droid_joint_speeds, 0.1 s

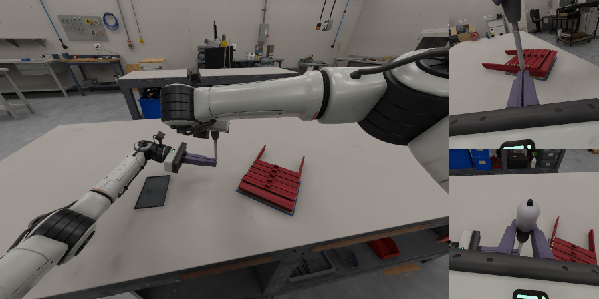R joints 112 -2 -101 83 -124 87 98, 612 49 230, 82 -14 -55, -17 -99 -1, 29. L joints 54 20 -31 48 -65 83 -85, 600 62 86, 1 -98 -20, -100 -1 0, 2. Torso joints 232. Base. Camera 158 3 458, 82 3 -57, 4 -100 0

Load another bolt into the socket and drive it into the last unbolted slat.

[0.01, -0.03, 0.01, -0.06, 0.01, -0.01, -0.03, 0.85, 0.00, 0.00, 0.00, 0.00, 0.00, 0.00, 0.00, 1.00, 0.000, 0.000, 0.000, 0.00]
